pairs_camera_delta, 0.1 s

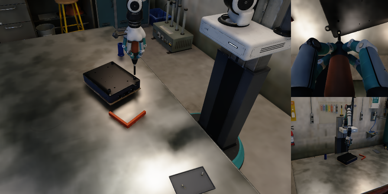R -55 -222 1104, -3 75 66, 48 -56 67, 30, tips 0 -24 145, 22 -7 146, 13 18 146, -13 18 146, -22 -7 146. Base. Camera 773, 2 -76 -65

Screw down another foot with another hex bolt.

position x=+1 y=-11 z=-10 rotation rx=+0.0 ry=+0.0 rz=-0.1 grip=-15 thumb thumb_x=+0 thumb_y=+20 thumb_z=-11 index index_x=-27 index_y=+10 index_z=-18 middle middle_x=-18 middle_y=-25 middle_z=-20 ring ring_x=+19 ring_y=-25 ring_z=-20 little little_x=+30 little_y=+12 little_z=-20 | base forward=+0 left=+0 turn_left=+0.0
